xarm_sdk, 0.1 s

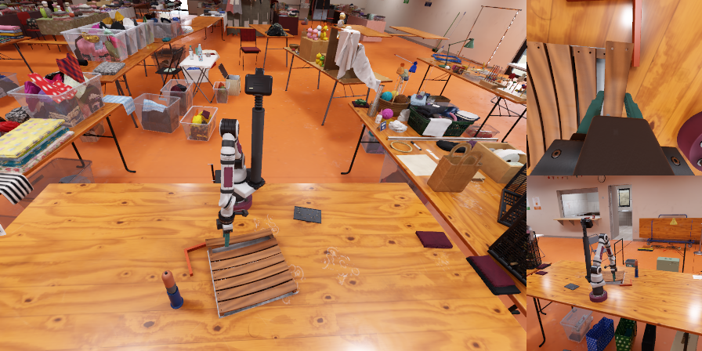R 240 180 56, 6 -4 -100, -51 -86 1, 37. Camera 667 728 979, -61 -50 -62, -66 75 5
arm.set_servo_cartesian([240.1, 180.4, 56.2, 179.7, -3.9, -30.9])
arm.set_gripper_position(393)

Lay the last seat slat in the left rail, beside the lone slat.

arm.set_servo_cartesian([233.2, 181.2, 47.8, 179.7, -3.4, -33.6])
arm.set_gripper_position(287)
